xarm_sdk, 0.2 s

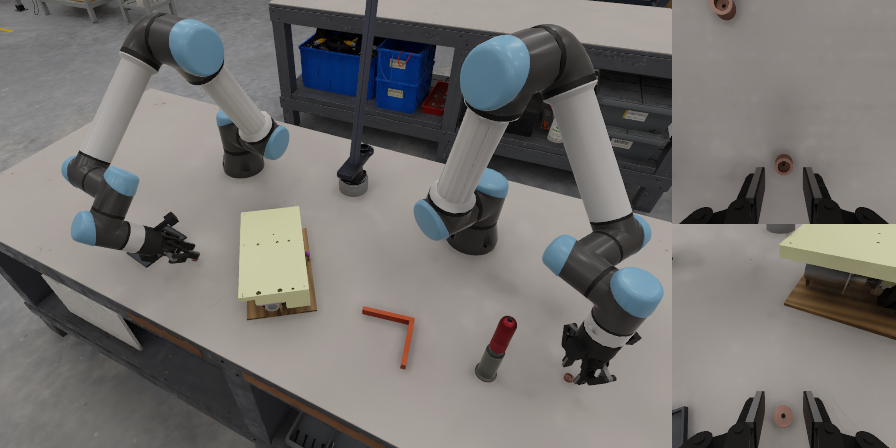R 505 -277 44, -61 36 -71, 50 87 0, 34. L 405 726 48, 0 0 -100, 77 64 0, 34. Camera 1020 484 911, -63 -35 -69, -46 89 -2
right.set_servo_cartesian([504.5, -277.2, 44.4, 179.7, -45.1, 150.4])
right.set_gripper_position(339)
left.set_servo_cartesian([404.9, 725.6, 48.5, 179.9, 0.0, 129.9])
left.set_gripper_position(336)

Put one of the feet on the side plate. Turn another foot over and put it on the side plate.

right.set_servo_cartesian([505.5, -278.3, 37.4, 179.7, -45.1, 150.4])
left.set_servo_cartesian([405.0, 725.5, 39.5, 179.9, 0.0, 129.9])
